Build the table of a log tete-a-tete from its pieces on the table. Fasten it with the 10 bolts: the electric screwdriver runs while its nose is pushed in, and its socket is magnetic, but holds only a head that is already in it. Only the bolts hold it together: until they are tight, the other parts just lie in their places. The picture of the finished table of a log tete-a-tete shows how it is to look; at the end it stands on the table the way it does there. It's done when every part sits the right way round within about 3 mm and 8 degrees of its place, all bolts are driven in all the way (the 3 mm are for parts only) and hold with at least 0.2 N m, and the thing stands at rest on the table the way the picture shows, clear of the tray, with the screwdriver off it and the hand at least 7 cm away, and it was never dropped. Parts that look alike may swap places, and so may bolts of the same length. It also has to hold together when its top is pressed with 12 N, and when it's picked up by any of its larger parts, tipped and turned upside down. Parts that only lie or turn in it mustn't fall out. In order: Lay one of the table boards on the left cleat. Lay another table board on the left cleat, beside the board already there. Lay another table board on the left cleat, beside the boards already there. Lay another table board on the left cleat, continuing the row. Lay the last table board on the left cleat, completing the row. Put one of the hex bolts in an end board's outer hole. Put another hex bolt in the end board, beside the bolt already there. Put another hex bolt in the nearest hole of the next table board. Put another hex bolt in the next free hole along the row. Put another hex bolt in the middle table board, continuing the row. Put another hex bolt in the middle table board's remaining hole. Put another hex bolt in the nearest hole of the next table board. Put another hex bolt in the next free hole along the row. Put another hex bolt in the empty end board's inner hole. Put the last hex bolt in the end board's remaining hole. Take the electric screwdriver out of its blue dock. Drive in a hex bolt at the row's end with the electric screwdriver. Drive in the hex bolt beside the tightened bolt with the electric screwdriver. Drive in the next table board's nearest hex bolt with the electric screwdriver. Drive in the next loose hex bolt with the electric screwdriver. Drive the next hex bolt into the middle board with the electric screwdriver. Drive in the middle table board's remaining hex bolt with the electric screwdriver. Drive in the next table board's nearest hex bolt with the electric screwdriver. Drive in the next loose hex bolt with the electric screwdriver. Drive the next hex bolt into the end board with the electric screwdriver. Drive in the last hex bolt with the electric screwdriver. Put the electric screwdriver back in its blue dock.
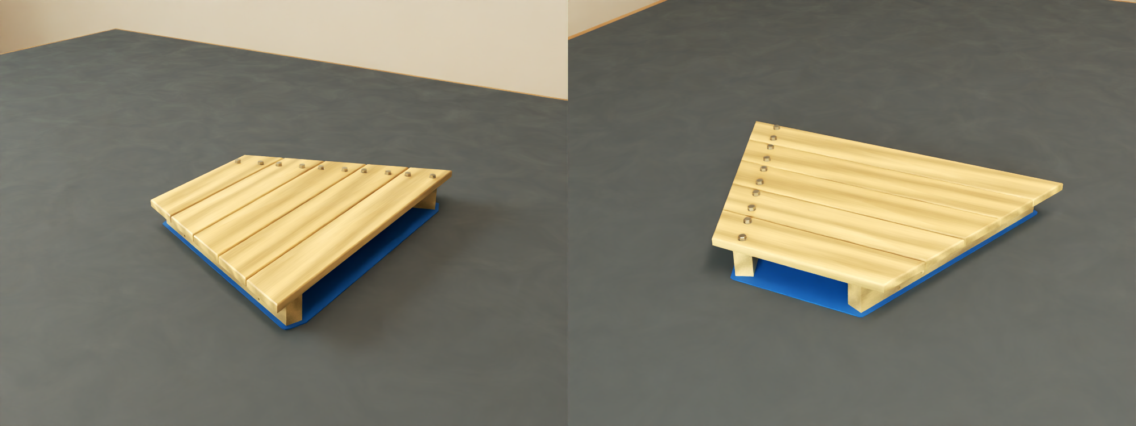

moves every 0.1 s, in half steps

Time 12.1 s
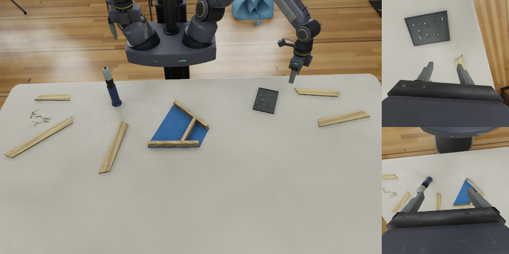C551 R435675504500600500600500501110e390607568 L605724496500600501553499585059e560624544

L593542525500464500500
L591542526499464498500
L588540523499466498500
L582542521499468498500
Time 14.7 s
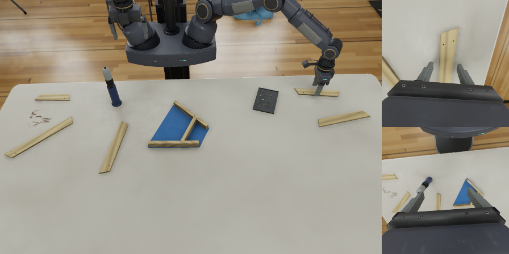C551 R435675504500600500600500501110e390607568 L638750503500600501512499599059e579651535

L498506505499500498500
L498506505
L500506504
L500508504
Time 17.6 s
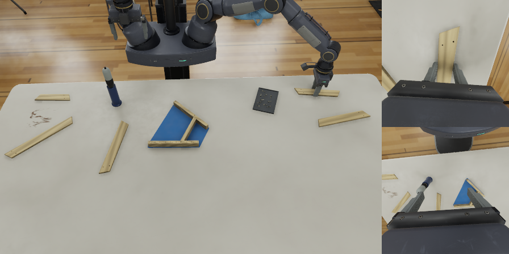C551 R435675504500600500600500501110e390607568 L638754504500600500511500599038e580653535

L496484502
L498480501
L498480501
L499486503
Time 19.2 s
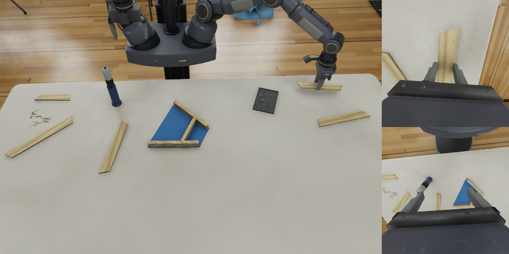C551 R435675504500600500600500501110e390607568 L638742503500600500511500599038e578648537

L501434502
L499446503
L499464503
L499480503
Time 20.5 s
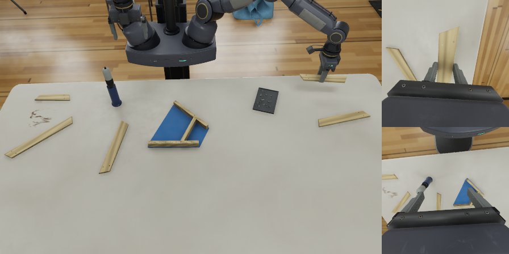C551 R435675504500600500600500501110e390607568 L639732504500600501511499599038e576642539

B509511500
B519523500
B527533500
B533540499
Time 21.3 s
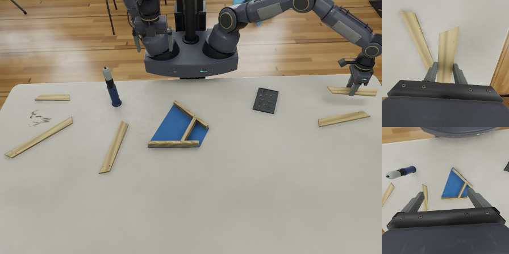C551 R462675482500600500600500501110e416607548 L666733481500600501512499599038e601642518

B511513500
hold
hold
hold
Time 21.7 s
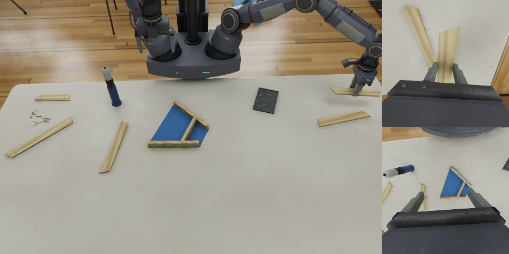C551 R463674481500600500600500501110e419607545 L667732480501600500512500599038e604642515

hold
hold
hold
hold
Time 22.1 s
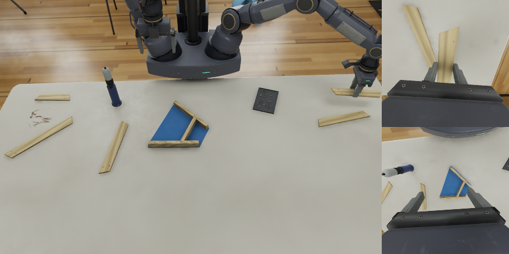C551 R464675481500600500600500501110e419607545 L667732480500600501512499599038e605642515

hold
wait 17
R496500502500500500460
R489504501500502500460 L491496500500506500500
R478508500500506500460 L479496497500516500500
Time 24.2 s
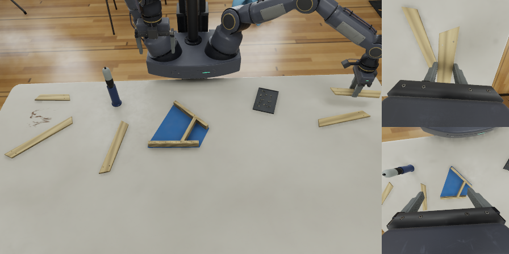C551 R462675481500600500600500500104e419607545 L666732480500600501515499599038e604642515

R460516496500514500500 L458496492500532500500
R440528492500520500463 L437498487500548500500
R422536488500524500500 L420500484500562500500
R409542483497528499500 L408500481500572500500
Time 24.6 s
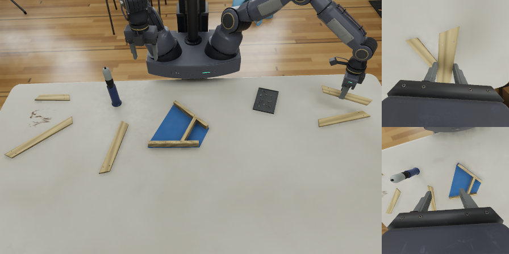C551 R449682478500600500599500484070e417607548 L652733477500600500551499586038e599635517

R402544484498532501500 L403500481500576500500
R402542489500532500500 L404500479500576500500
R402542489500532500500 L404500479500578500500
R402542487498532501500 L404500479500578500500
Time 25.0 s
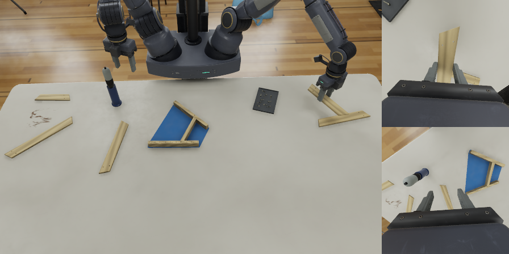C551 R428691476500600500592500461060e416608549 L632733472501600500590499544038e593627520

R402542484498532501500 L403500477501576502500
R400540483500532500500 L401500476501578502500
R401540485500530500500 L403500477500578500500
R401542485498530501500 L404500479500578500500
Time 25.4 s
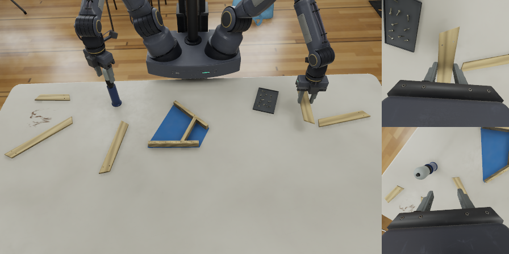C551 R406701473500600500581500441060e415608544 L611734468501600500599499486038e588623521

R406542491498532501500 L406500482500576500500
R408542499501532502500 L409500483500576500500
R408542513501530502500 L408500481501576502500
R408544526498530501500 L405500481501576502500
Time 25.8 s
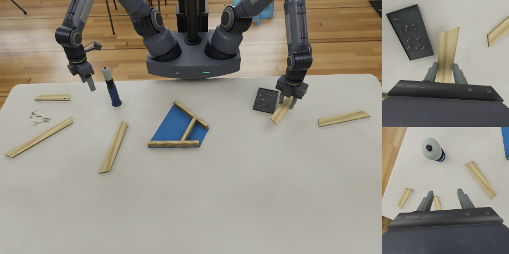C551 R389709473500600501567501426060e413611536 L593734464501600501580500440038e585621521

R413540537498532501500 L405502481500576500500
R412540544498532501500 L402506480498578501500
R412540544500530500500 L406506478499576503500
R412540547500532500500 L409504479501576502500
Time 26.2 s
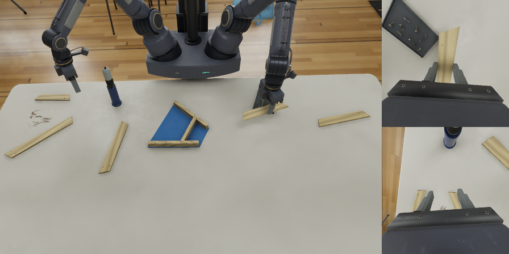C551 R368719483500600500545500411060e409614532 L570735459500600500527500404038e582622516

R412542549501532502500 L407502480500578500500
R414542548499530503500 L405500481500576500500
R412542544498532501500 L402502480500576500500
R413540541500532500500 L404502479498576501500
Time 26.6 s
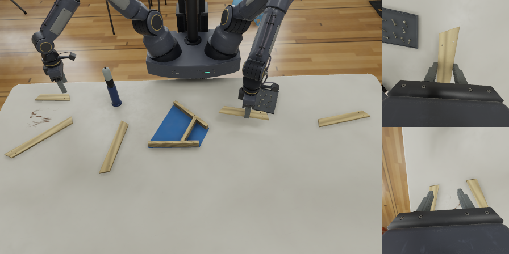C551 R351727492500600500526500403060e401620527 L552736455501600501477501403038e578625508

R414540543500530500500 L404502479499578503500
R419542543501530502500 L405502481500578500500
R428546539499528503500 L407502480500576500500
R441552530498522501500 L407502480500576500500
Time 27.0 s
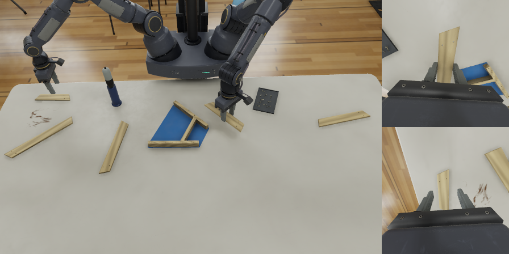C551 R332739502500600500502500400060e391630523 L528737450501600501422501437038e572631498

R462552519500514500500 L409502479499576503500
R479550508 L408502477499576503500
R493538504499502503500 L411502478500576500500
R497524504 L411502480500576500500
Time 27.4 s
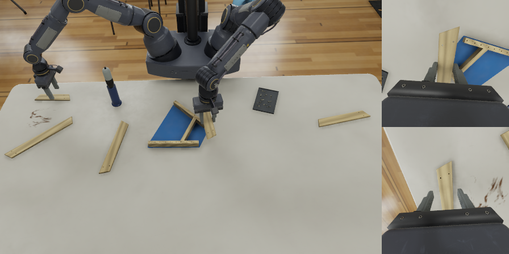C551 R328749504500600500497500400060e385638520 L508737446501600501401501490038e563639489

R501510502 L414506481498572501500
L419510482498566501500
L436516488500552500500
L459524494500536500500
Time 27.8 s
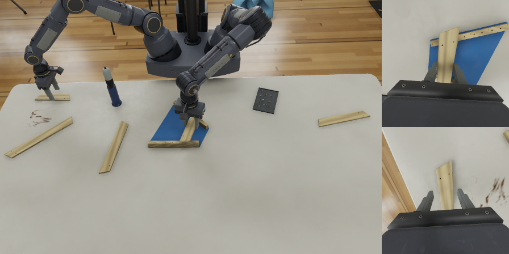C551 R328750504499600500497500400060e384639520 L492740443501600500406501533038e552647481

L480524496499520503500
L494518501
L502508504
L502502504500500500500
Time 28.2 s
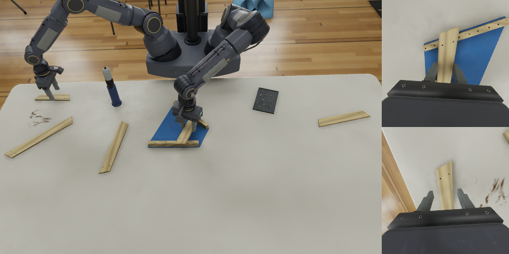C551 R328750504499600500497500400060e384639520 L490744442501600500408500539038e550650480

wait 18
L503500501
L503502501
L503504501
L503506501
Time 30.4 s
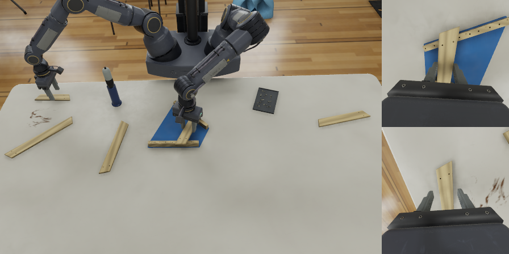C551 R328750504499600500497500400060e384639520 L491745442501600500408500539038e550651479

L504508500
L504508500
L503508501
L503508501
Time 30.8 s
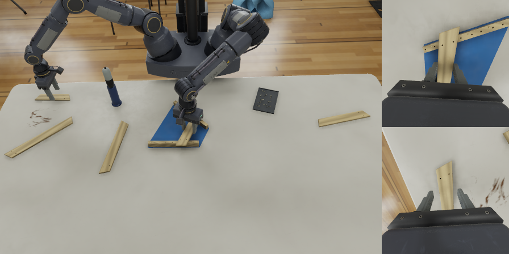C551 R328750504499600500497500400060e384639520 L491747442500600500408500539038e550652479

L504506503
hold
L501500502
L501500502
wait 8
L501500502500500500514
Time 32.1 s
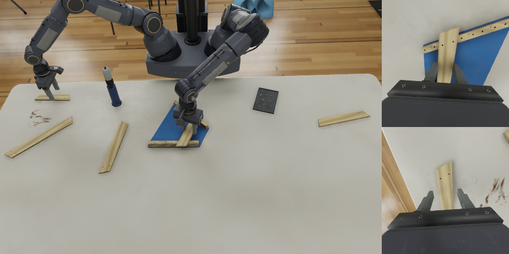C551 R328750504499600500497500400060e384639520 L491748442501600500408500539038e550652479

L501500502500500500510
hold
hold
L503496501
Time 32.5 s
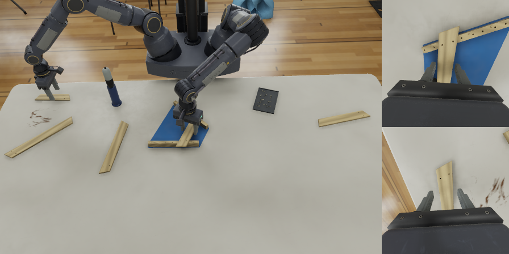C551 R328750504499600500497500400060e384639520 L491748442501600500408500539048e550652479

L503486501e504500500
L501480502
L501484502
L501492502500500500464
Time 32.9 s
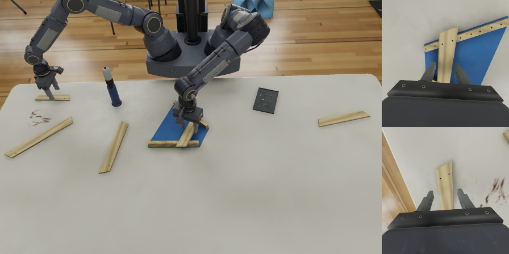C551 R328750504499600500497500400060e384639520 L491745442501600500408500539041e551651479

L502498504
L503502505
L503502510
L504500512
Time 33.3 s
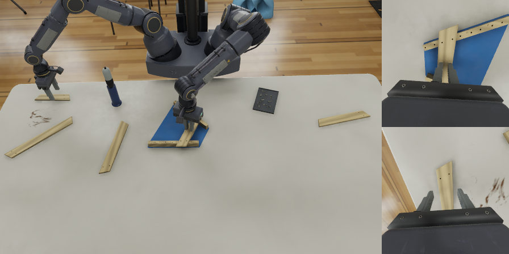C551 R328750504499600500497500400060e384639520 L491745443501600500408501539012e551651479

L504500512
L503502510
L502504508
L503504505
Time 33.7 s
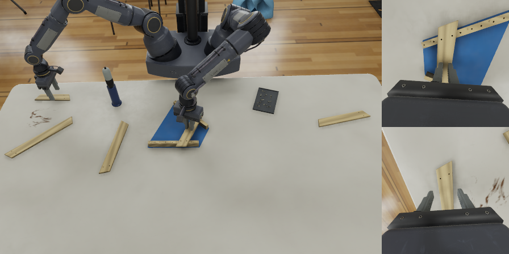C551 R328750504499600500497500400060e384639520 L491746445501600500408501539012e551651479

L502504504
L501502502
L501502502
hold
L501500502
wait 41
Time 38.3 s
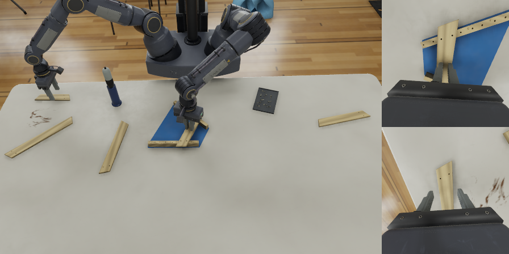C551 R328750504499600500497500400060e384639520 L491747445501600500408501539012e551651479

R501502502
R502506499
R502506499
R502504499
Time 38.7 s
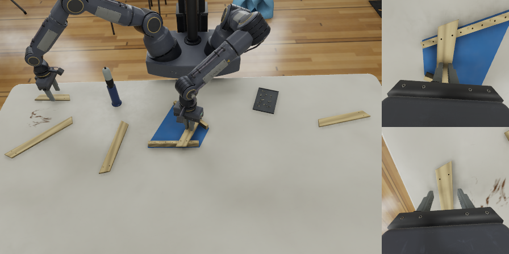C551 R328751503500600500497500400060e384639520 L491747445501600500408501539012e551651479

R502506499
R502506499
R501506502
R499506503
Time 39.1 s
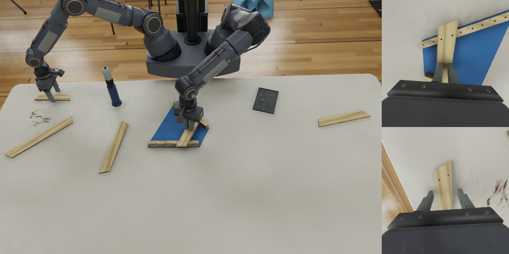C551 R328753503499600500497500400060e383640519 L491747445501600500408501539012e551651479

R499508503
R501508502
R503506501
R504502503
